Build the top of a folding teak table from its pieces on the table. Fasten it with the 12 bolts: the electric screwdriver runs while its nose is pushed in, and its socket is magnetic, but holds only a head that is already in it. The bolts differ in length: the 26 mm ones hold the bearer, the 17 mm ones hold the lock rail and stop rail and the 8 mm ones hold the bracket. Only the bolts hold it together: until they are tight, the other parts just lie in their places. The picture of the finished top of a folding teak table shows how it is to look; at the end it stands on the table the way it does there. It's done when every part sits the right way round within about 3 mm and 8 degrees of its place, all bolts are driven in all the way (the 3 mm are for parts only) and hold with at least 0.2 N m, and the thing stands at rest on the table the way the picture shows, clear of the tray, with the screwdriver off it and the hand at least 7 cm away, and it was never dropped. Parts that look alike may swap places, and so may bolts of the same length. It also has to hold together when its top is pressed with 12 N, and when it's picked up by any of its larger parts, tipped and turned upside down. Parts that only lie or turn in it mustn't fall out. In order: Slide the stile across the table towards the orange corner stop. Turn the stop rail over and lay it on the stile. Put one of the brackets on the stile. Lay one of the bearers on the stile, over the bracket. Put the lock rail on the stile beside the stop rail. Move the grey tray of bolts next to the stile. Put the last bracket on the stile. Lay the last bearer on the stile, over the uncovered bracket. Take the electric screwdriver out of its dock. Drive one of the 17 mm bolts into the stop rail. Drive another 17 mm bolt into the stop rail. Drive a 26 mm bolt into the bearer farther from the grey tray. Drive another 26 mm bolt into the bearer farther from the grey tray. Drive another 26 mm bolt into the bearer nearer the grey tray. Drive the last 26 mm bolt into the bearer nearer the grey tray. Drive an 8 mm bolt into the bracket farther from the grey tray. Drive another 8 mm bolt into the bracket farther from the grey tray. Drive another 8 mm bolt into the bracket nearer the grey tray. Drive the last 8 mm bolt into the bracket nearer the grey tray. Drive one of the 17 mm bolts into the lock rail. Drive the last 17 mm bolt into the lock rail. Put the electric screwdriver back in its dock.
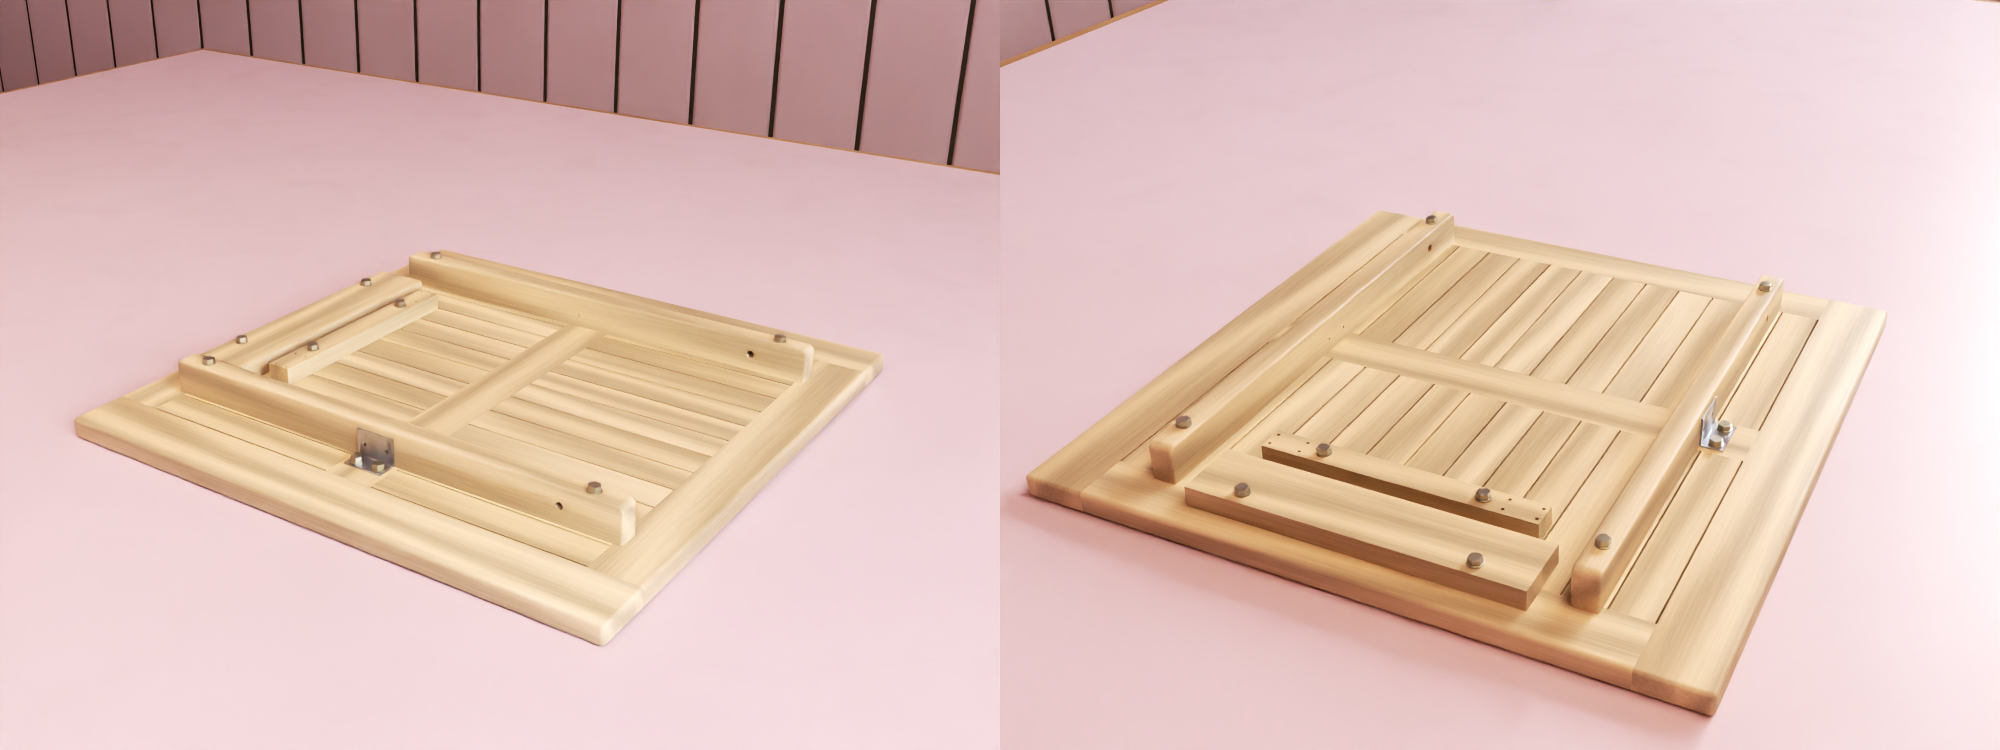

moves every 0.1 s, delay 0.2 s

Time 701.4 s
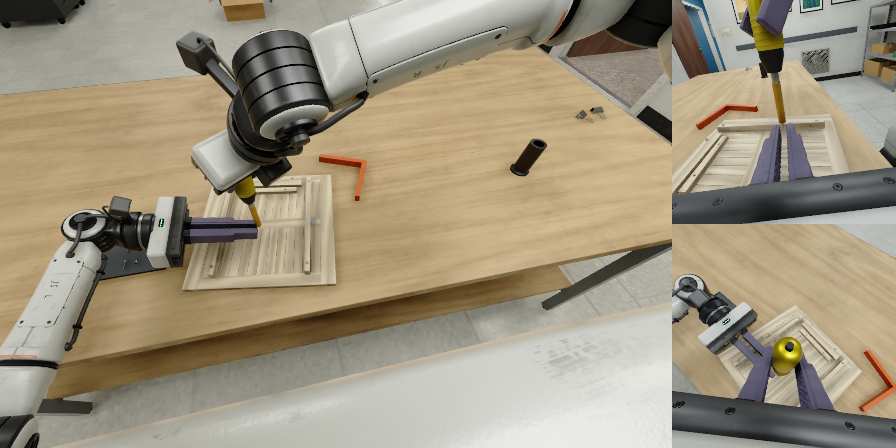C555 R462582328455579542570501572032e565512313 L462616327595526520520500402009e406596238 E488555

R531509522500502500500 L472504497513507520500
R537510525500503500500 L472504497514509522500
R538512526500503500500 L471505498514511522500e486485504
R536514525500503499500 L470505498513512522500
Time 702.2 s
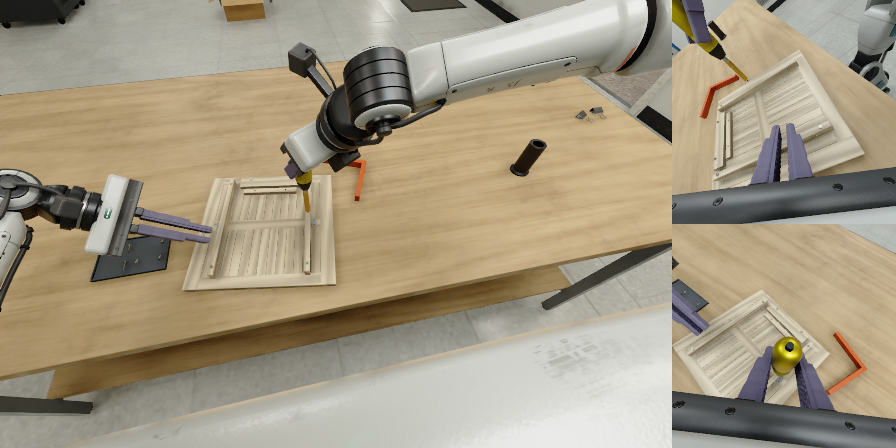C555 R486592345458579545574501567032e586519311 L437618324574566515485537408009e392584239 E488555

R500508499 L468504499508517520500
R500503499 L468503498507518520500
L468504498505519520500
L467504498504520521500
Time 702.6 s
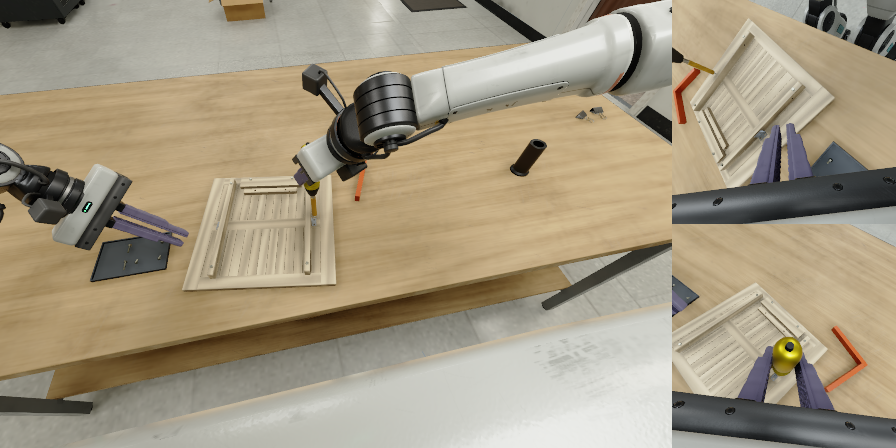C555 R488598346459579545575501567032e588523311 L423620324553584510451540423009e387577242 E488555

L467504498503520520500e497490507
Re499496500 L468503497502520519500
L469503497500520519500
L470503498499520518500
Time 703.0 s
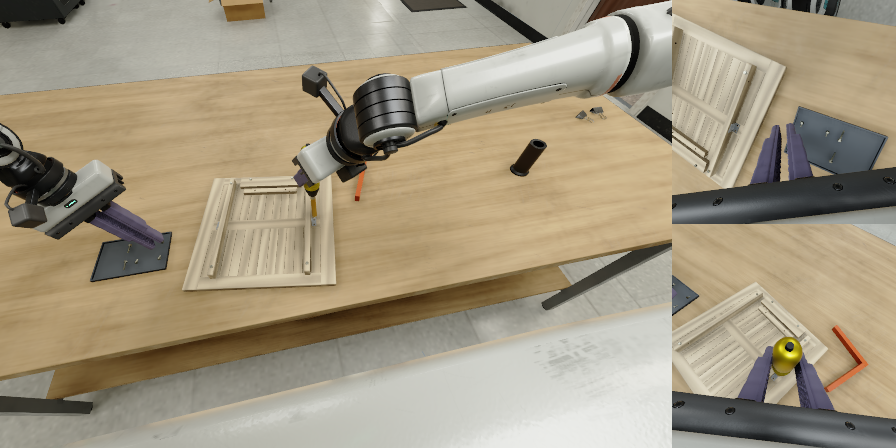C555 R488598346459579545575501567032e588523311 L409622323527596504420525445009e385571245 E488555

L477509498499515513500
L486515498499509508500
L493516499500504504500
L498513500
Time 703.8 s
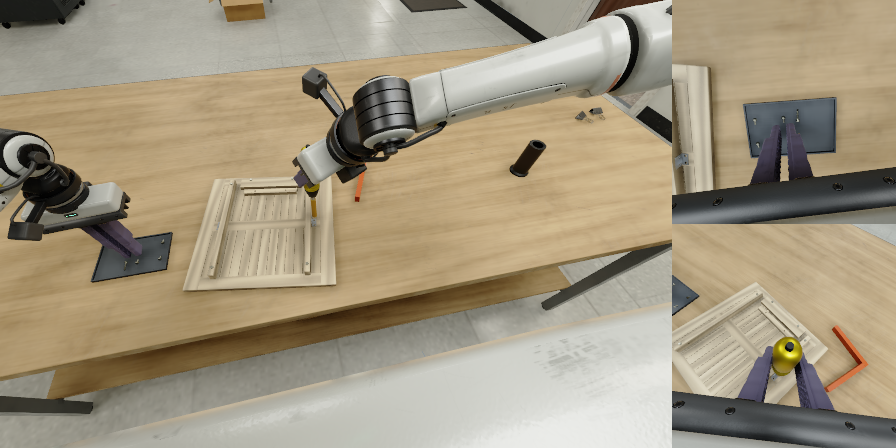C555 R488598346459579545575501567032e587522311 L395630321500600499404500473009e384569247 E488555

hold
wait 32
L500502499
R500502499 L500506499
R500504499 L500510499
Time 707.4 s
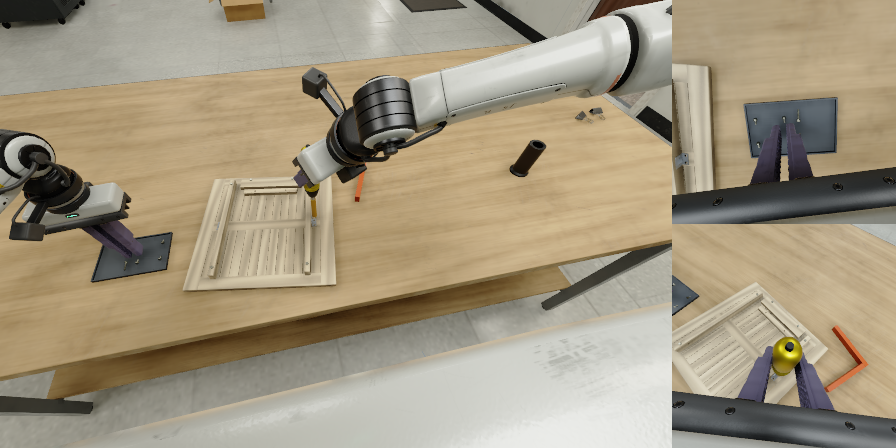C555 R488598346459579545575501567032e587522311 L395630322500600499404500473009e384569247 E488555

R499504500 L500509500
R498502500 L500507500
R498501499 L500504500
R499501499 L500502501500500500497
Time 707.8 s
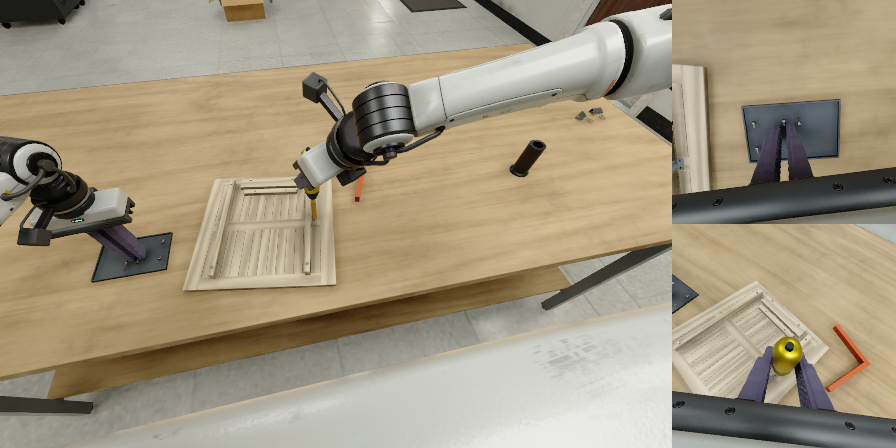C555 R488600346459579545575501567032e587523311 L395634321500600499404500473009e385570246 E488555

R500501500
R501501500 L500500500500500500497
R501501499
L500500500500500500497
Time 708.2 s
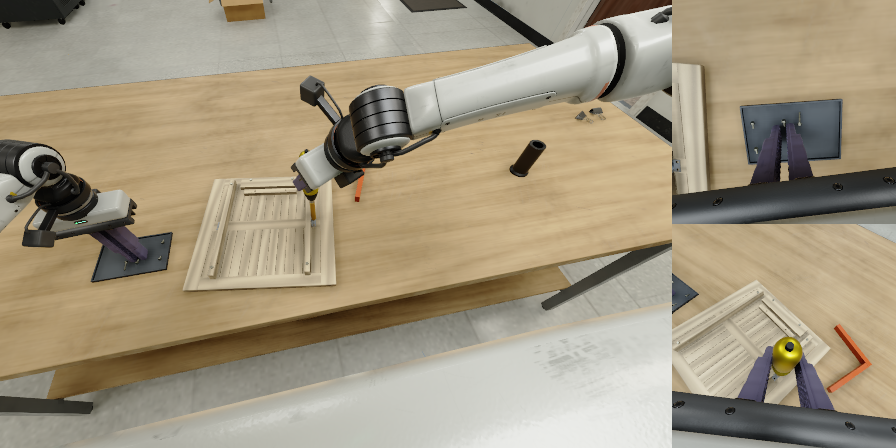C555 R487601346459579545574500567032e586524312 L395635322500600499404500473008e385570247 E488555

R500499500 L500500500
R500499502
R500499501
R500499499
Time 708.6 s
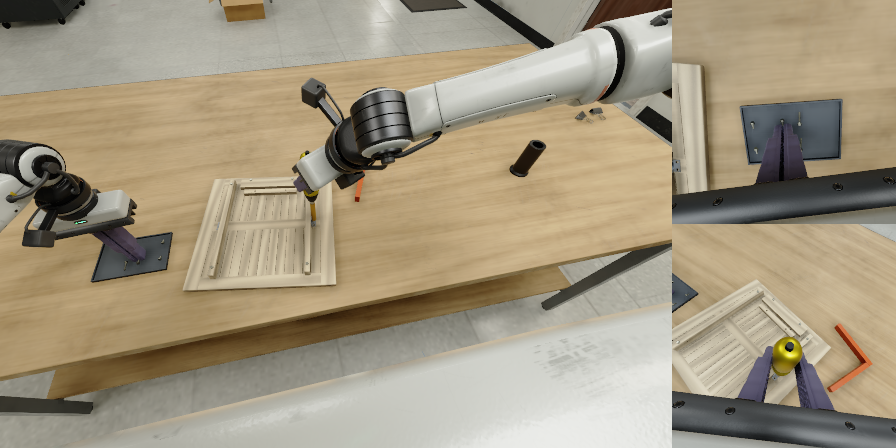C555 R487601346459579545575501567032e586524312 L395635322500600499404500473002e385570247 E488555

hold
R500500500
hold
hold
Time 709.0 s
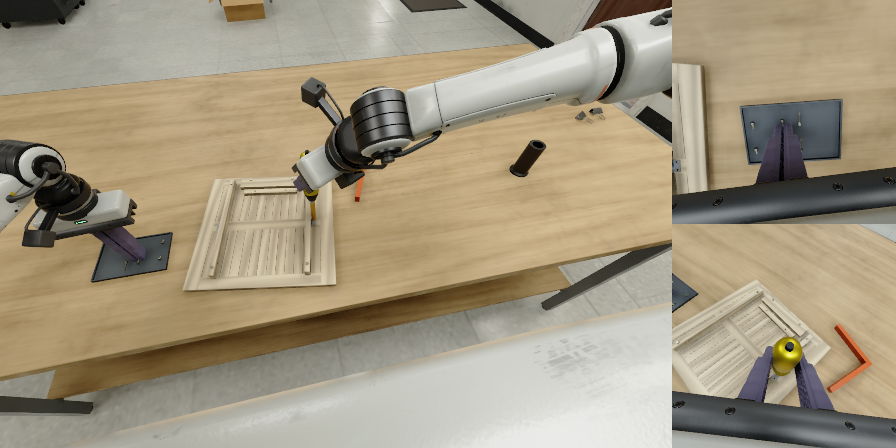C555 R487601346459579545575501567032e586524312 L395635322500600499404500473002e385570247 E488555

hold
hold
hold
hold
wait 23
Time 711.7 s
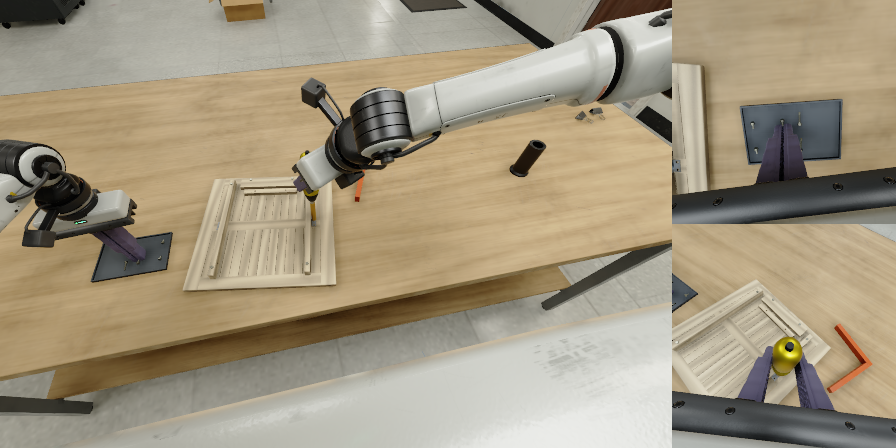C555 R487602346459579545575501567032e586524312 L395635321500600499404500473002e385570246 E488555

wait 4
L500498500
L500489499e499500501
R501498499 L501478499500499500500
R501499498 L508473498499495497500
R500500498 L518474497499491493500
R500501499 L528485494498485488500
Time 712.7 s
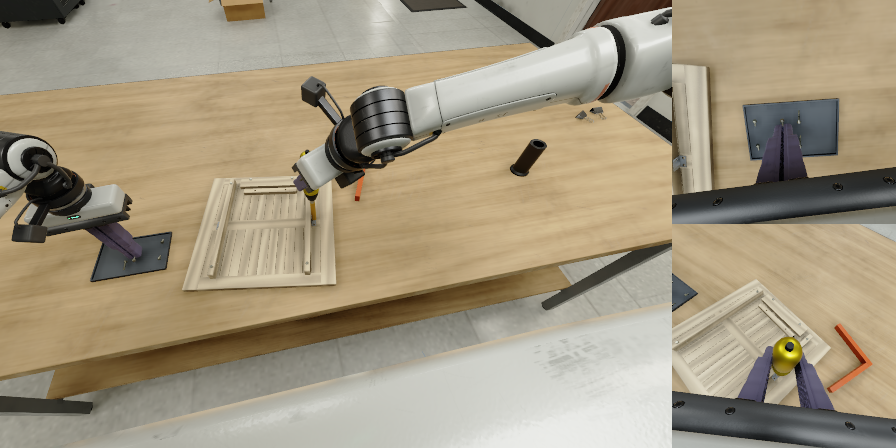C555 R487601346459579545574501567032e587524311 L395630321500600499404500472002e385569246 E488555

R500500501 L536495492496481484500
R500501500 L541500491494479483500
R500501498 L542500491494479483500
R500500499 L541500491493479483500e508517493
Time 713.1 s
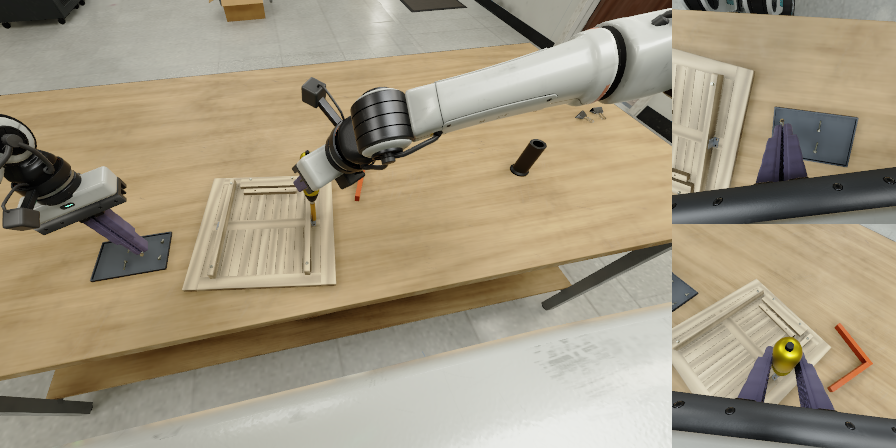C554 R487601346459579545574501567032e587524312 L406622319517599498413514453002e385570246 E488555

R500501501 L540499491491480483500
L539499490490481484500
R500501499 L539498489489481484500
R500503499 L538498490487481483500
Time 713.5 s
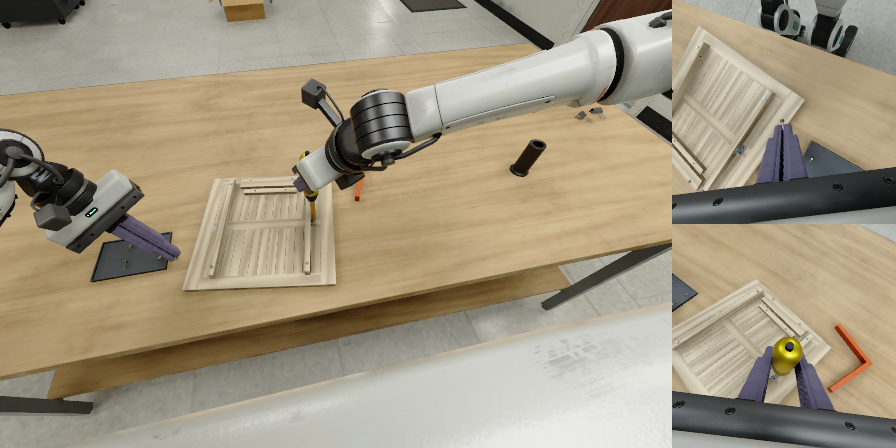C554 R487602346459579545574501567032e586524312 L424622315541591496438526426002e388576244 E488555

R500505499 L537498491486482483500
L537497491485483484500
L537496491485485484500e513518491
R500504499 L537496492485486485500
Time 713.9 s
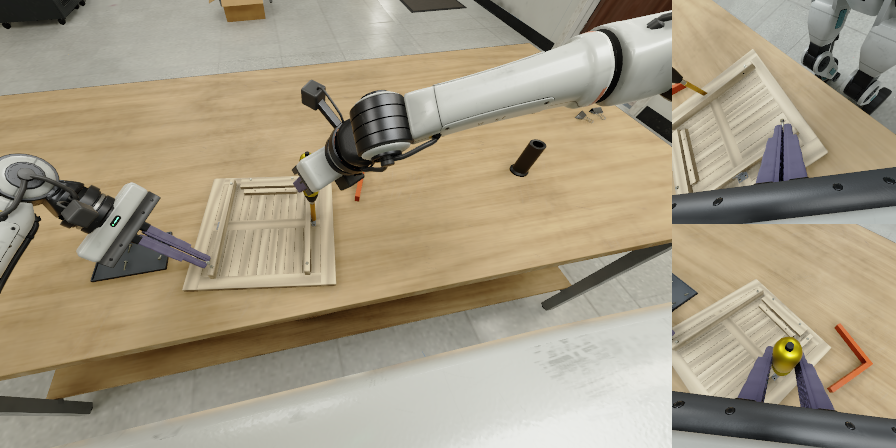C554 R487602346459579546575500567032e586525312 L441621311563577495467521408002e391583240 E488555

L533499493486488487500
R501504500 L522506495490492491500
L510514497495496495500
L503518499
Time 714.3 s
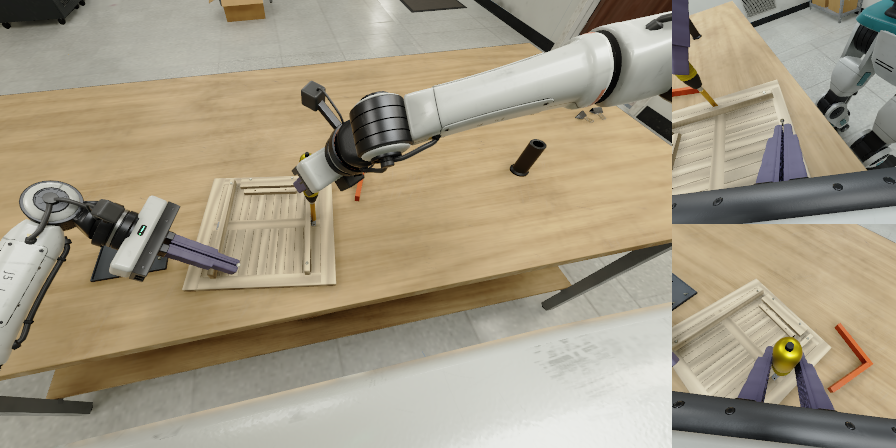C554 R487602346459579546575500567032e586525312 L457620307579561495491504400002e397590236 E488555

R500504500 L500519500
R500505500 L499515501
L499511501
L500507500
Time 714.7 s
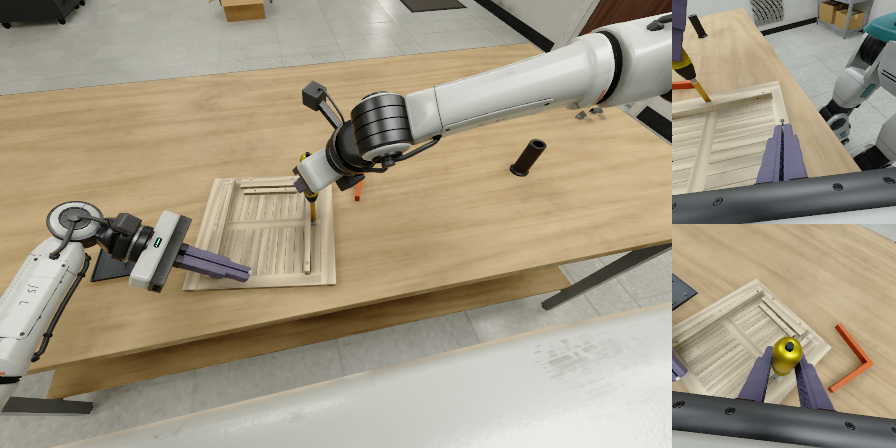C554 R487602346459579545574501567032e587525312 L460627306582557495495500400002e399592234 E488555

L501505500
L500503500
hold
hold
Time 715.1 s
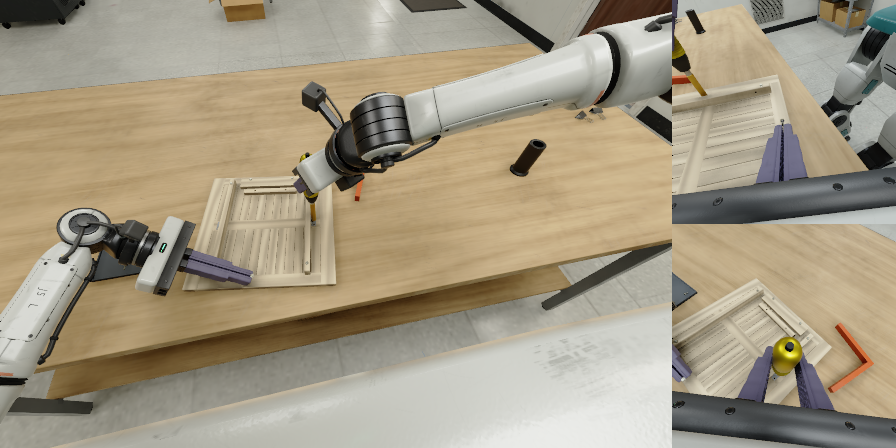C554 R487602346459579545574500567032e586525312 L460630306582557496495500400002e400593234 E488555

hold
hold
hold
hold
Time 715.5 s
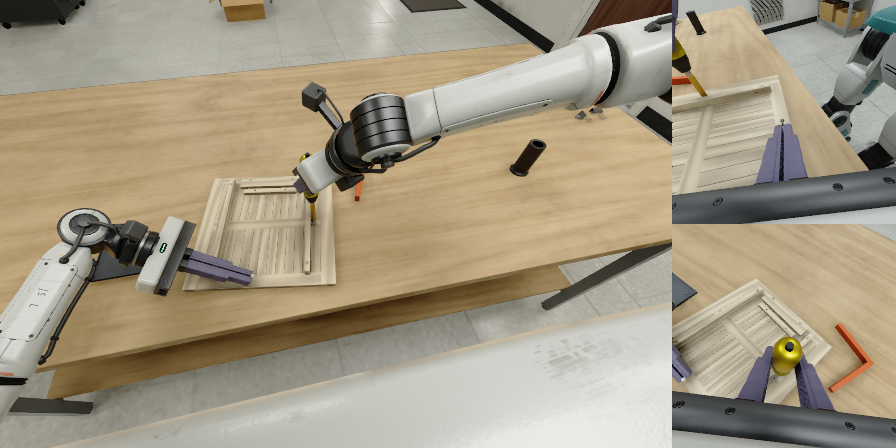C554 R487602346459579545574500567032e586525312 L460630306582556496495500400002e400593234 E488555

hold
hold
hold
hold
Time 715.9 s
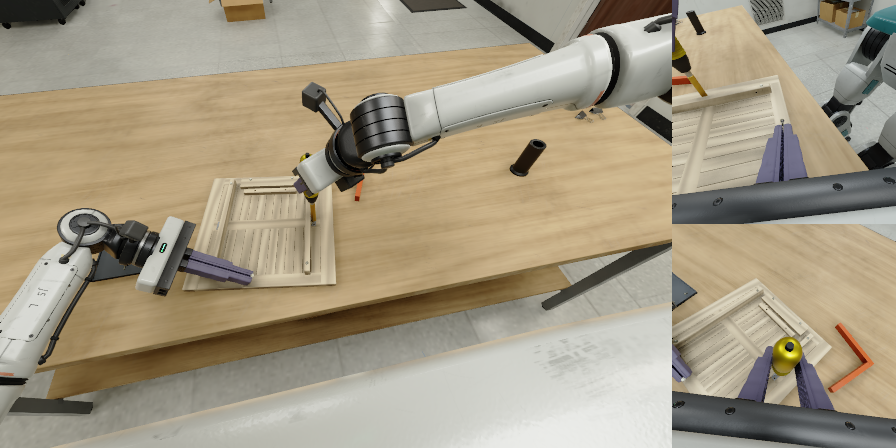C554 R487603346459579545574501567032e586525312 L460630306582556496495500400002e400593234 E488555

hold
hold
hold
hold
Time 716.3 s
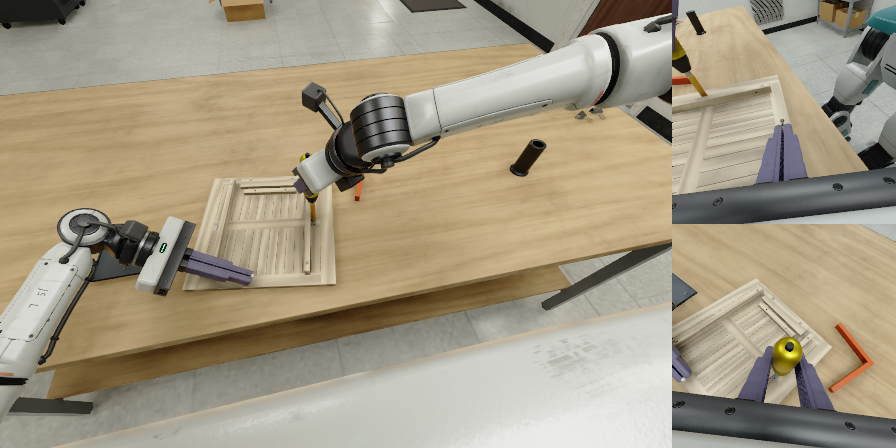C554 R487603346459579545574501567032e586525312 L460630306582556496495500400002e400593234 E488555

hold
hold
hold
hold
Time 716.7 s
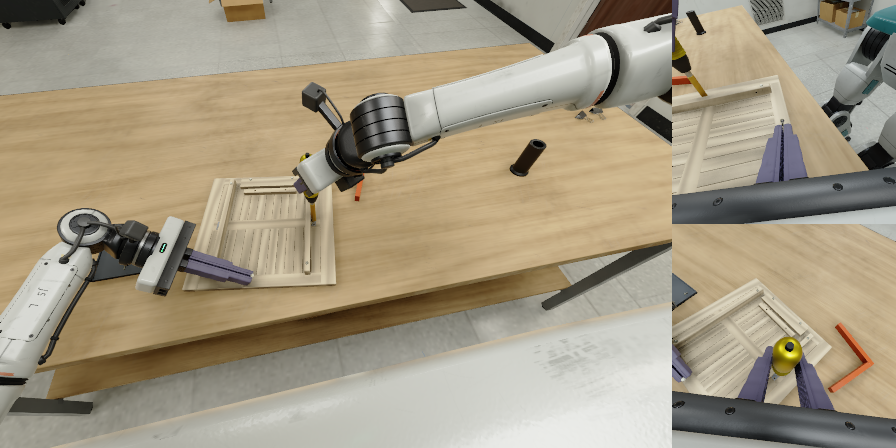C554 R487603346459579545574501567032e586525312 L460630306582556496495500400002e400593234 E488555

hold
hold
hold
hold
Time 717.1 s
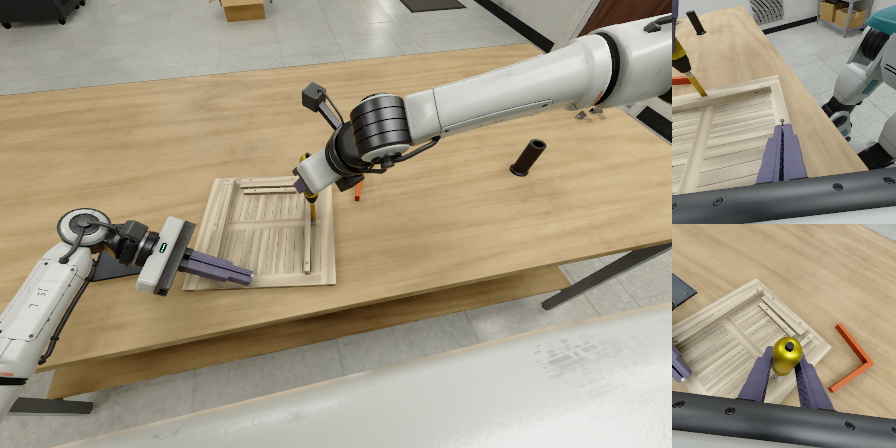C554 R487603346459579545574501567032e586525312 L460630306582556496495500400002e400593234 E488555

hold
hold
hold
hold
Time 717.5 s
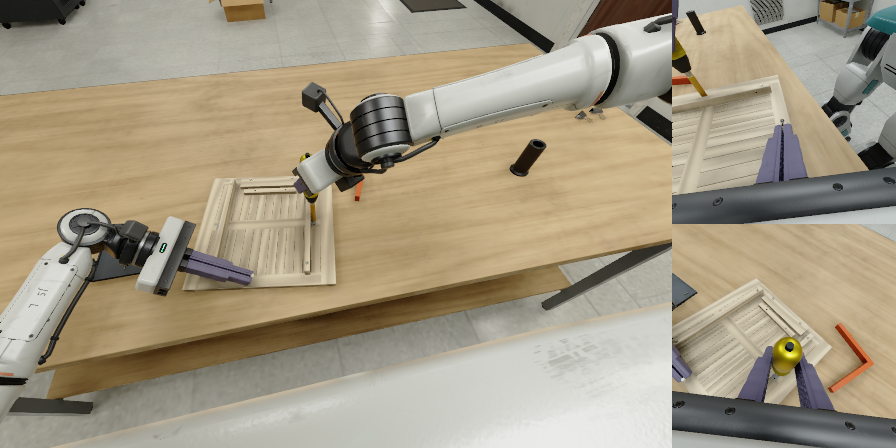C554 R487603346459579545575500567032e586525312 L460630306582556496495500400002e400593234 E488555

hold
hold
hold
hold
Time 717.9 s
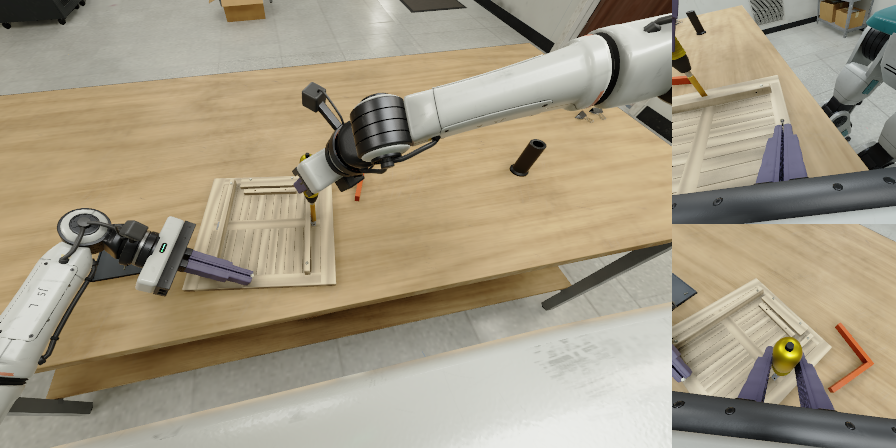C554 R487603346459579545574500567032e586525312 L460630306582556496495500400002e400593234 E488555

hold
hold
hold
hold
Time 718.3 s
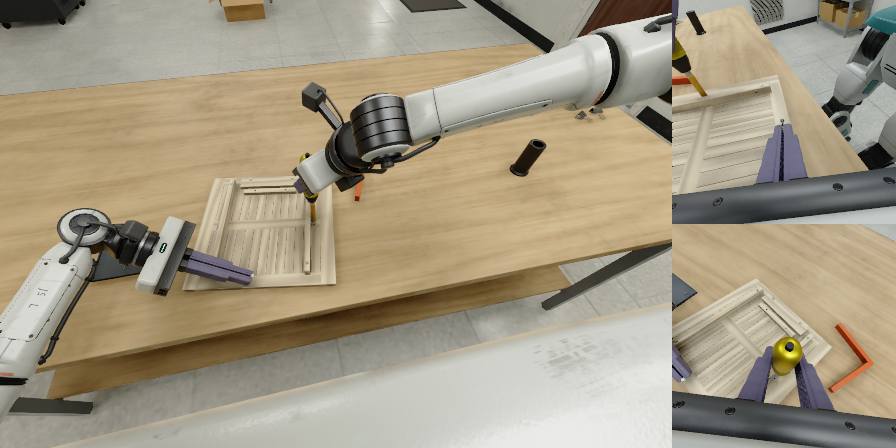C554 R487603346459579545574501567032e586525312 L460630306582556496495500400002e400593234 E488555

R500504500
R500505500
hold
R500505500
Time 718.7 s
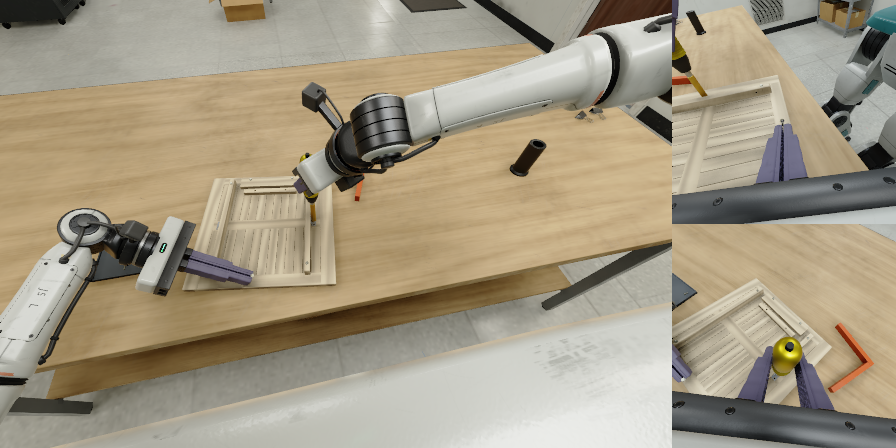C554 R487603346459579545575500567032e586525312 L460630306582556496495500400002e400593234 E488555

R501505501
hold
R500506500
hold
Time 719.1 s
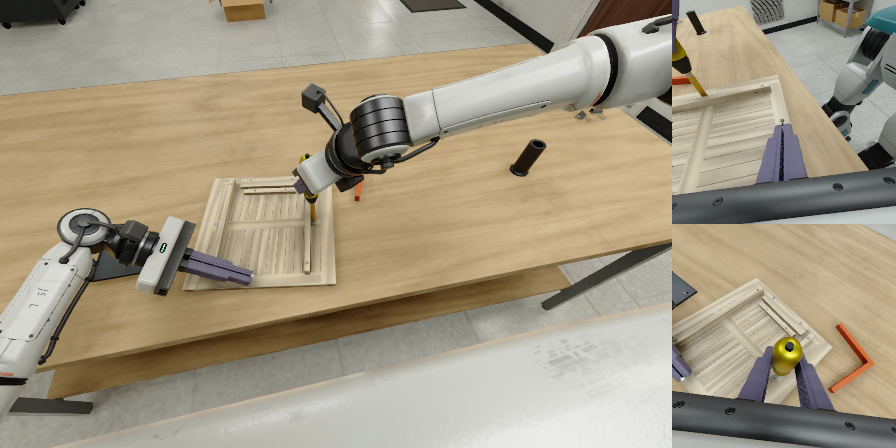C554 R487603346459579545574500567032e586525312 L460630306582556496495500400002e400593234 E488555

hold
hold
hold
hold
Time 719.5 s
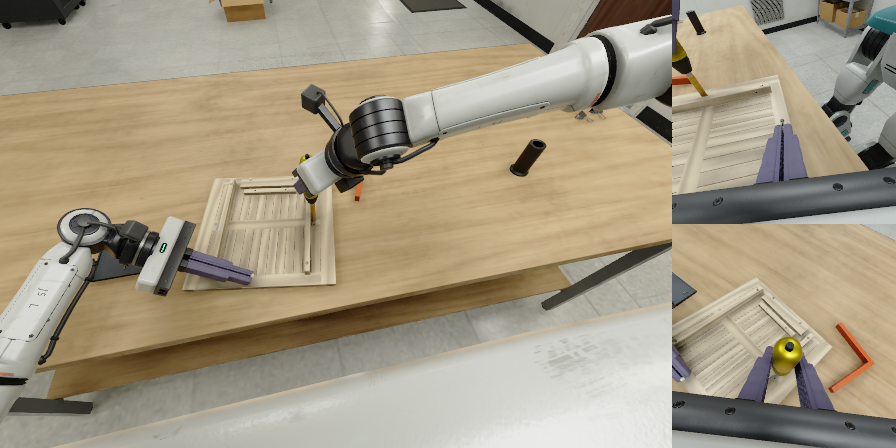C554 R487603346459579545574500567032e586526312 L460630306582556496495500400002e400593234 E488555

hold
hold
Re505519500
Le502502501
R501506501
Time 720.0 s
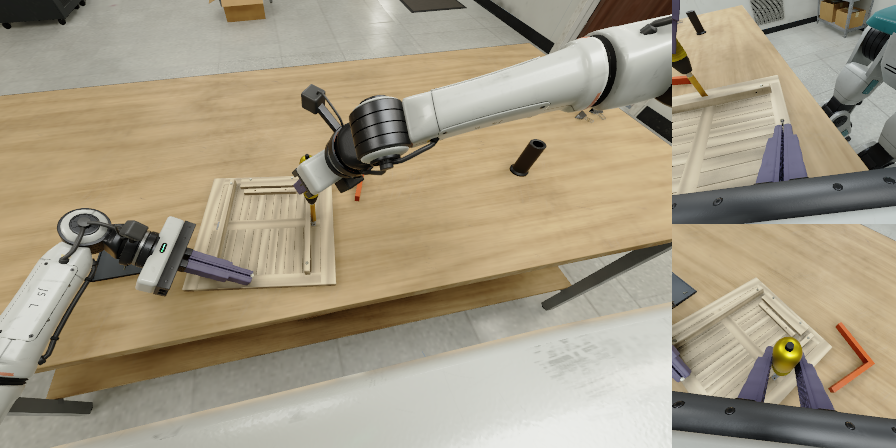C554 R487603346459579546574500567032e586526312 L460630306582556496495500400002e400593234 E488555

hold
hold
hold
hold
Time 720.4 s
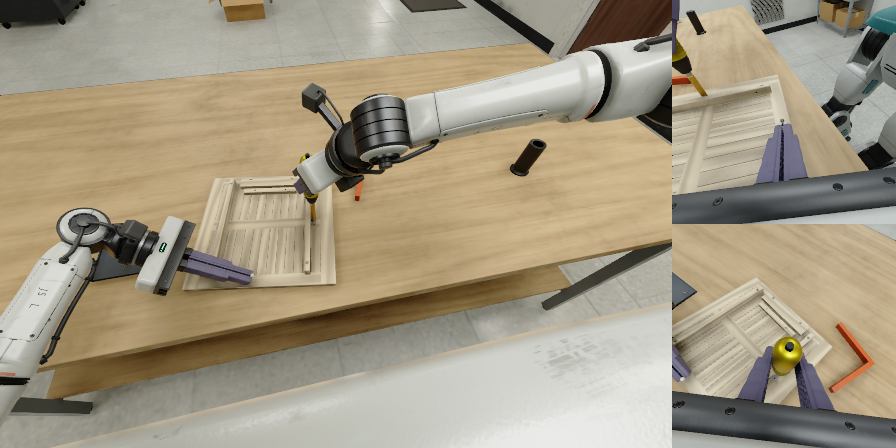C554 R487603346459579545574501567032e588530312 L460630306582557496495500400002e400593234 E488555

hold
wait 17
R500505500
R500502500
R500497500e500494500
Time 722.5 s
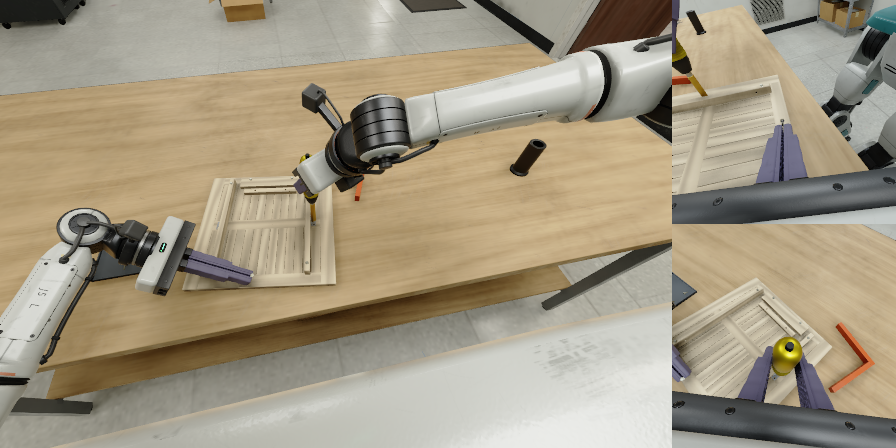C554 R487603346459579545574501567032e588530312 L460630307582557496495500400002e400593234 E488555

R499490500
R498480500
R497463500 L500501500
R497457499500501501500 L500497501
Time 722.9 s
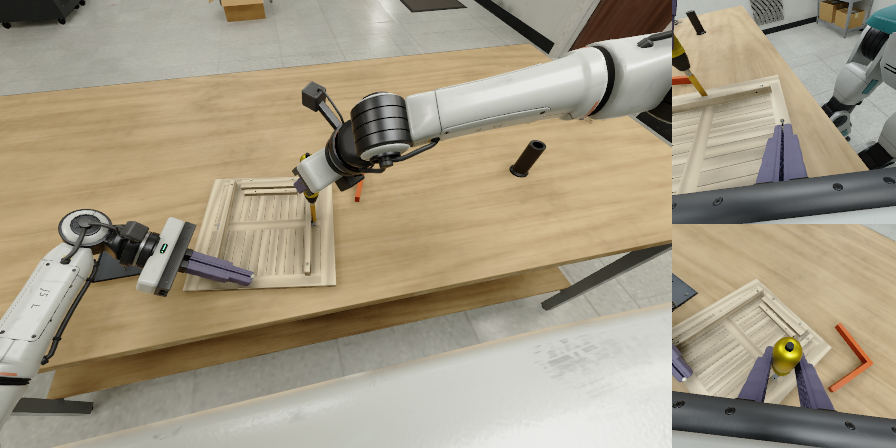C555 R487601346459579545575501567032e588529312 L460631306583556495494500400002e400593234 E488555

R493460495500506500500 L500487503500499499500
R486468489499511499500 L501478508500497496500
R475479481499518499500e452479507 L505477521501492490500
R468488475500524500500 L511480535502488484500
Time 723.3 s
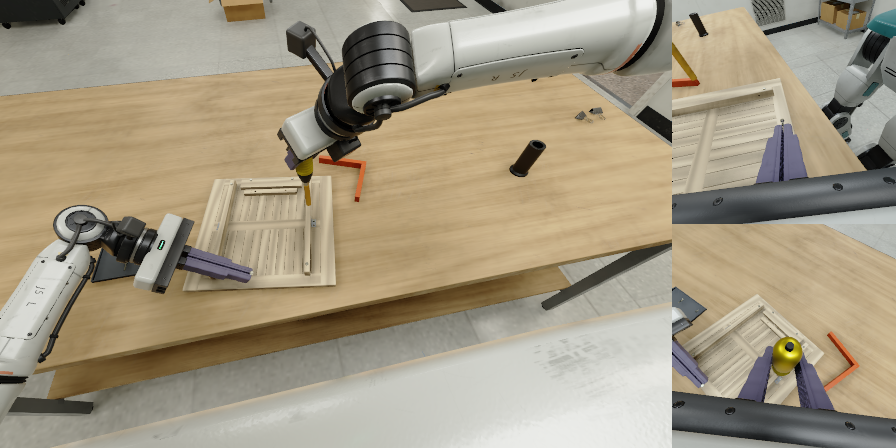C555 R485584344462580547578501562032e586520311 L460627307583556497496500400002e400593234 E488555

R465493474501527500500 L511484539502486481500
R467494477501526500500 L509487537502486481500
R474497481502521501500 L506492525501490487500
R481500486502514502500 L504496513500495494500
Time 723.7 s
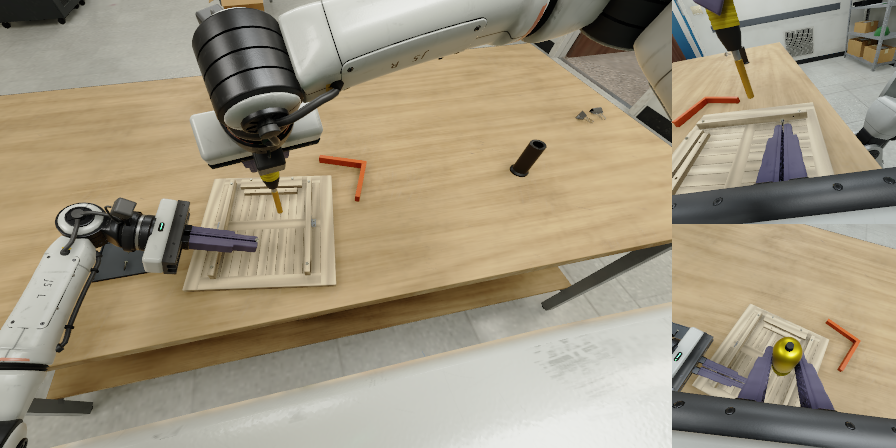C555 R473579335479580556594500535032e560513313 L463619320592538510510501401002e404595237 E488555

R490502492501507501500 L502498505500498498500
hold
R500501500 L500500500
hold
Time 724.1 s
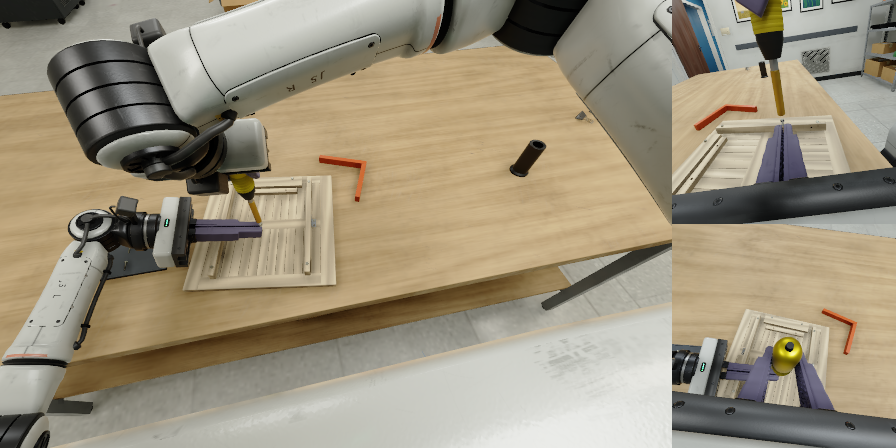C555 R464579329492579561599501512032e541512310 L465617327595525519520500402002e409597239 E488555

hold
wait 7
R500499500500501500500
hold
hold
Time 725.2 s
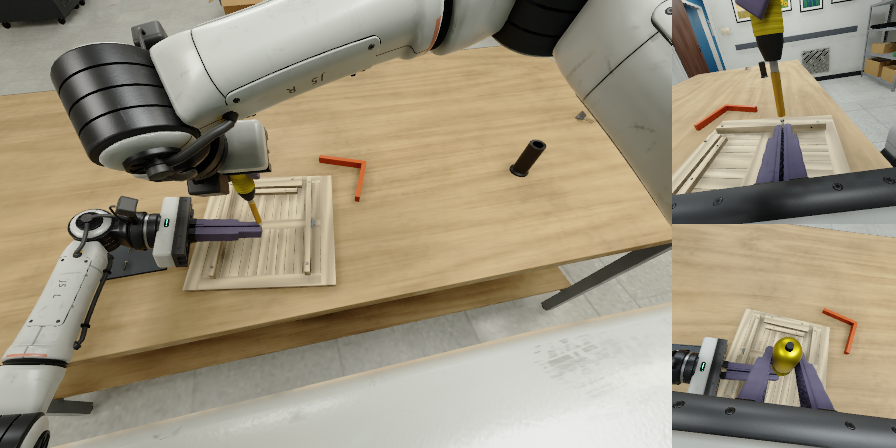C555 R464580329492579561599501512032e541512310 L465617327595526519520500402002e408597239 E488555

hold
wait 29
R500501500
R500503501
R500503500
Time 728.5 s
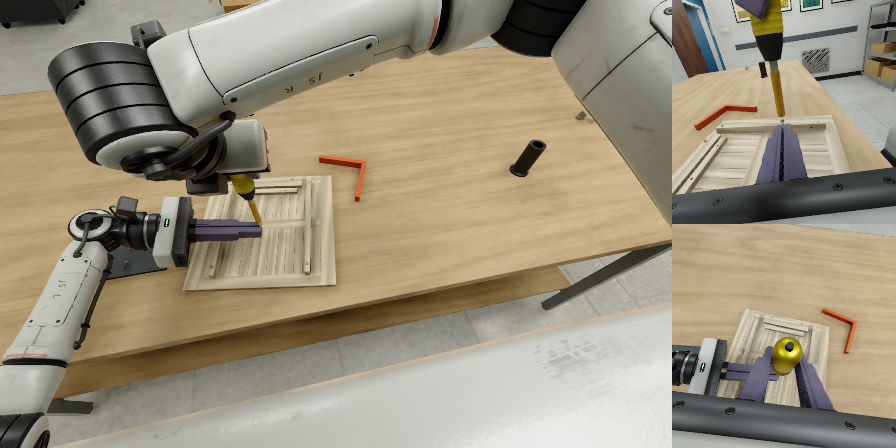C555 R464580329492579561599501512032e541512310 L465617327595526519520500402002e408597239 E488555

R500502500
R499502499
hold
R500500499
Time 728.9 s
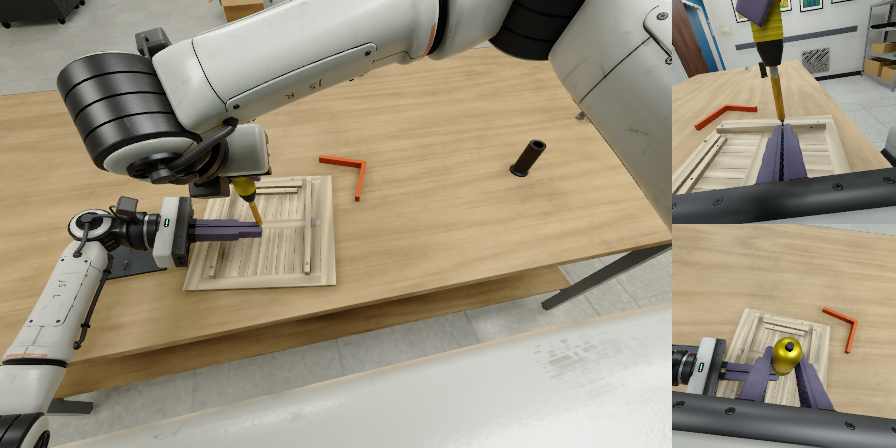C555 R464581329492579561599501512032e540513310 L465617327595526519520500402002e408597239 E488555

R502499499
R502499501
R501499502
R500499502
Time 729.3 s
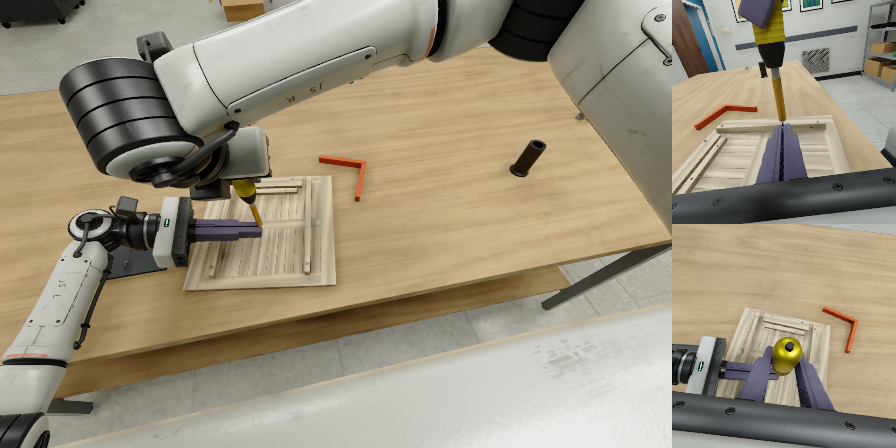C555 R464582329492579561599501512032e540513310 L465617327595526519520500402002e408597239 E488555

R499499500
hold
R499499498
R500499499
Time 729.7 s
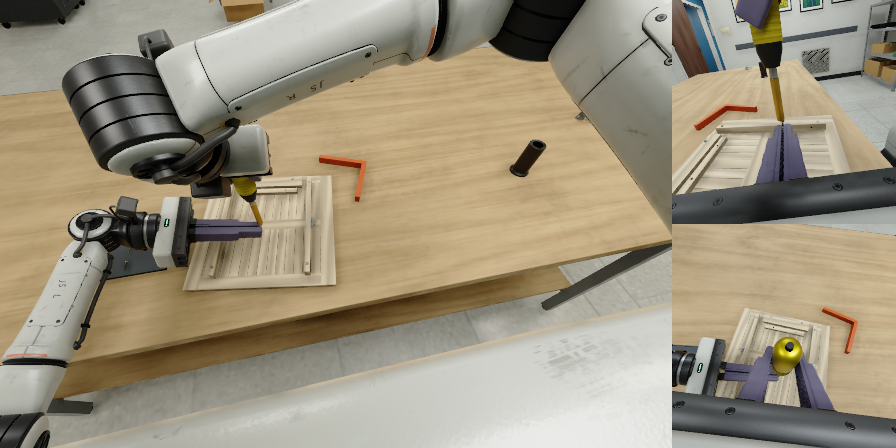C555 R464581330492579561599501512032e541513310 L465617327595526519520500402002e408597239 E488555

R500499499500497500500
R499500500500487500500
R498500500500477500500
R499500499500473500500
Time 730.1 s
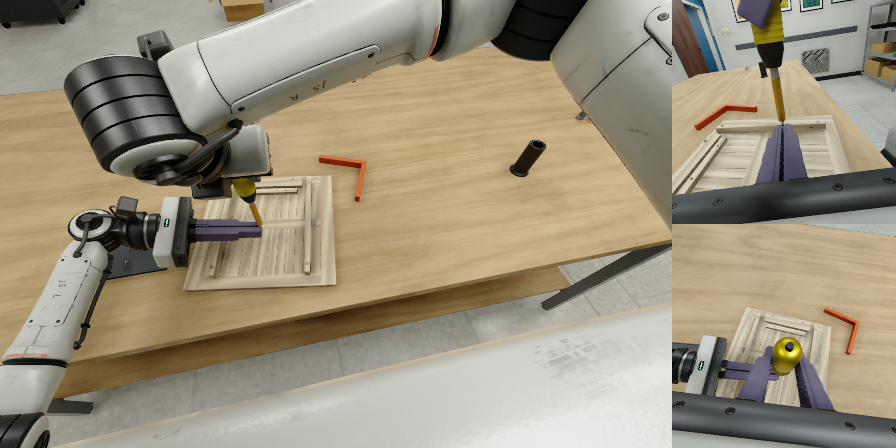C555 R464582329490579560599501516032e541513310 L465617327595526519520500402002e409597239 E488555

R499500499500473500500
R498499498500473500500
R498499498500473500500
R498499498500472500500
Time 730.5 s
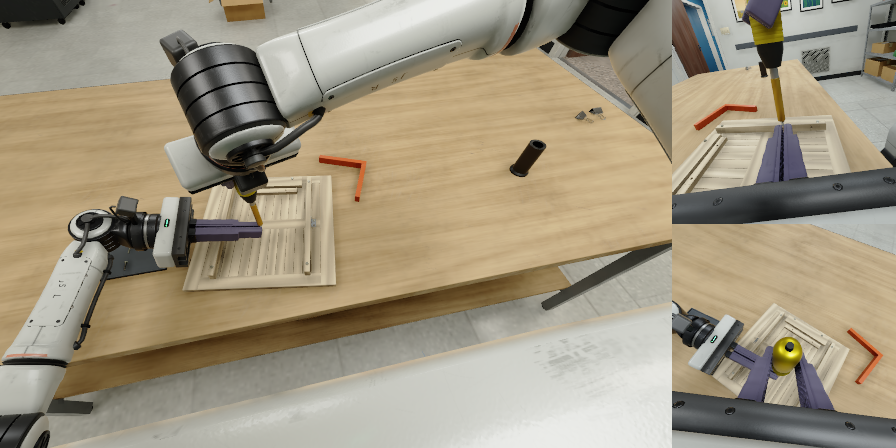C555 R463582329467579552585501553032e555514313 L465617327595526519520500402002e408597239 E488555

R498499498500472500500
R498499498500473500500
R499499499500478500500
R500500501500498500500
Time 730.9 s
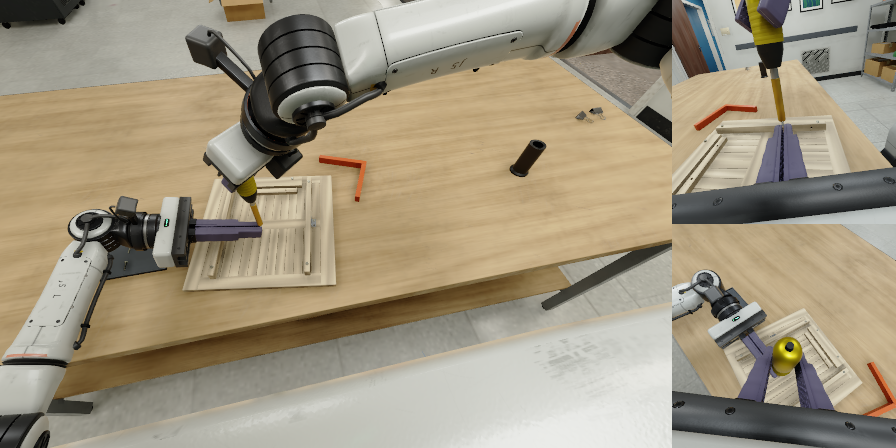C555 R463582328450579536560501580032e570517314 L465617327595526519520500402002e408597239 E488555

R501500501501518500500
R501499501501527500500
R502499502501525501500e475490499
R502499502501515501500
